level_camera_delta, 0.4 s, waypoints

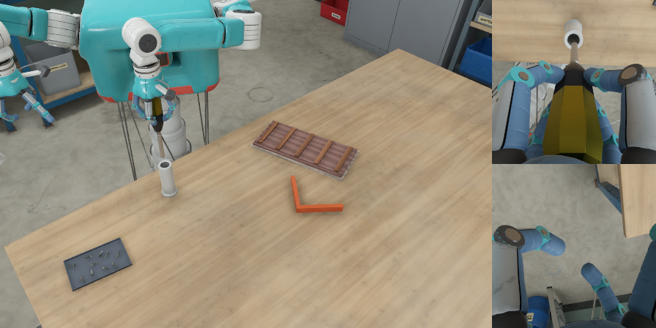R -574 635 876, 0 100 0, -38 0 -92, 26, tips 0 -20 111, 96 0 109, 0 20 112, -96 0 109. L -229 630 859, 0 100 0, -5 0 -100, 27, tips 0 21 120, 21 0 121, 0 -19 120, -18 0 120. Base. Camera 903, 0 68 73, 100 0 0

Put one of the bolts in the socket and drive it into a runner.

R500499500500500500501t500500500i500500500m500500500r500500501 L500492500500500500485t500477485i462499471m501535473r536499472 B500500500
